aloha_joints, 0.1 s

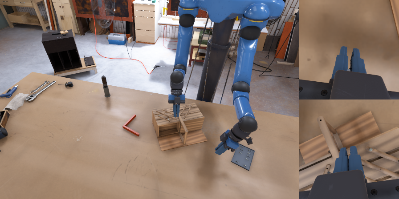R joints -23 32 89 7 -90 -10, 653 51 169, 44 31 -85, 57 -82 0, 6. L joints 19 44 60 21 -95 -85, 699 340 107, 25 -29 -92, -92 -37 -13, 10. Torso joints 604. Base. Camera 1336 359 948, -60 -44 -67, -58 81 -1
[0.326, 0.772, 1.039, 0.372, -1.666, -1.480, 0.10, -0.397, 0.566, 1.561, 0.116, -1.575, -0.180, 0.07, 0.604, 0.000, 0.000, 0.000]

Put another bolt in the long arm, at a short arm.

[0.367, 0.744, 1.051, 0.296, -1.645, -1.661, 0.11, -0.397, 0.556, 1.558, 0.114, -1.559, -0.182, 0.00, 0.604, 0.000, 0.000, 0.000]
